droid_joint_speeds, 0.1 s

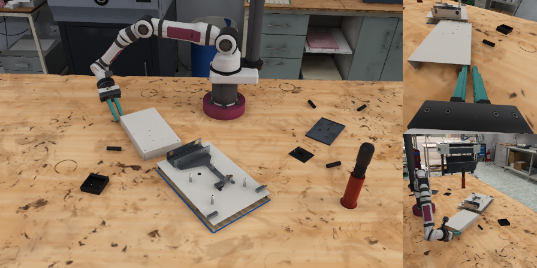R joints 98 78 60 9 111 -3, 118 -398 23, 77 44 -47, 50 -87 0, 12. Camera 1276 -46 815, -80 -3 -60, -4 100 0

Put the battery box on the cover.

[0.07, -0.16, -0.13, -0.28, 0.33, -0.02, 0.86]
